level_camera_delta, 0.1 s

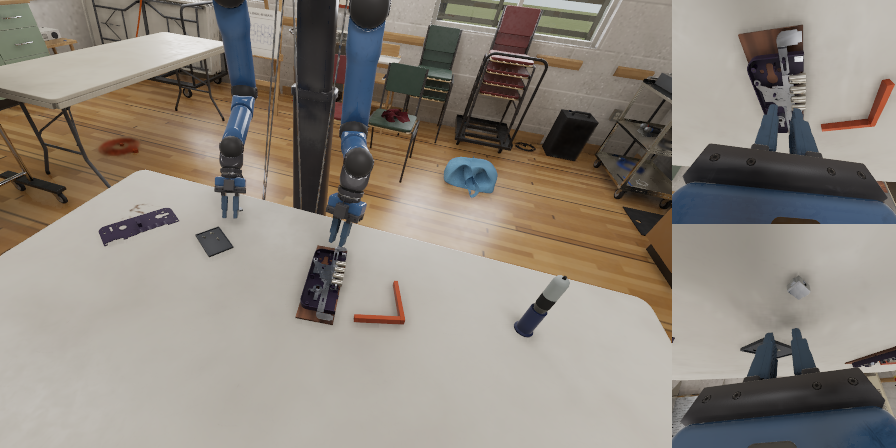R -297 695 852, 3 80 -60, 99 5 11, 24. L 57 611 670, -16 94 -30, 89 1 -45, 20. Base. Camera 724, 5 64 77, 100 -8 0

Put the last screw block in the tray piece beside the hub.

R502501512512489504496 L500500500 B500500500
